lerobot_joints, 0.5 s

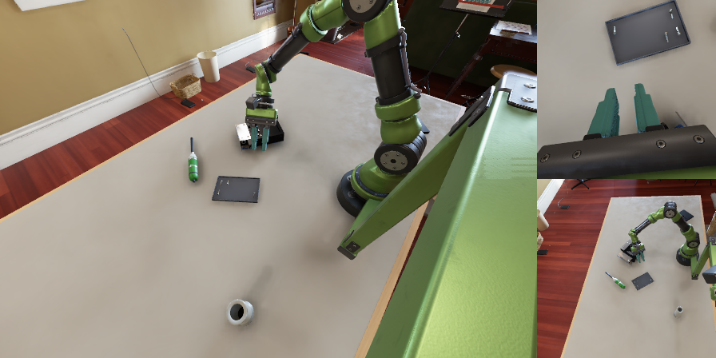R joints -1 30 -1 106 10 78 19, 355 107 85, -27 48 -83, 86 50 1, 24. Camera 28 444 537, 38 -45 -81, -76 -65 0
{"j1.pos": -0.6, "j2.pos": 30.3, "j3.pos": -0.5, "j4.pos": 105.7, "j5.pos": 10.2, "j6.pos": 78.3, "j7.pos": 18.8, "grip.pos": 26}

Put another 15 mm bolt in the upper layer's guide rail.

{"j1.pos": 2.8, "j2.pos": 37.9, "j3.pos": 7.4, "j4.pos": 109.8, "j5.pos": 21.9, "j6.pos": 83.6, "j7.pos": 8.8, "grip.pos": 26}
